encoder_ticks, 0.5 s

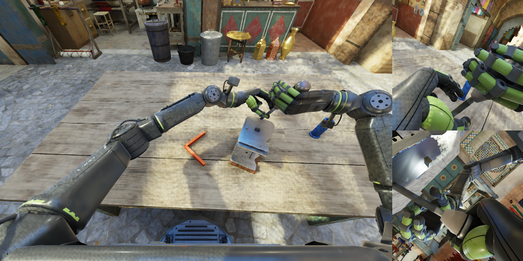R joints 20 53 3 104 127 -68 -154, 487 -253 296, 83 56 3, -55 81 -20, 0, tips 15 42 123, 21 49 124, 6 44 122, -12 47 122, -27 48 109. L joints 66 -1 -67 66 106 -33 16, 480 -266 220, -46 -77 -43, -79 58 -20, 34, tips 15 -22 124, 24 -71 125, 6 -71 126, -10 -41 66, -22 -39 59. Torso joints 357. Base. Head 0 50. Camera 100 -3 562, 64 0 -77, 0 -100 0
2281,2654,2087,3232,3488,1275,301,0,15,42,123,21,49,124,6,44,122,-12,47,122,-27,48,109,2797,2034,1284,2804,3249,1674,2235,34,15,-22,124,24,-71,125,6,-71,126,-10,-41,66,-22,-39,59,357,0,0,2048,2049,2616

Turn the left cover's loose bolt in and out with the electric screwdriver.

2285,2658,2085,3233,3488,1274,307,0,18,67,111,19,27,111,5,41,120,-12,47,122,-27,48,109,2826,2032,1318,2736,3327,1577,2150,34,15,-23,124,24,-71,125,7,-71,126,-10,-41,66,-21,-39,59,356,0,0,2048,2049,2616
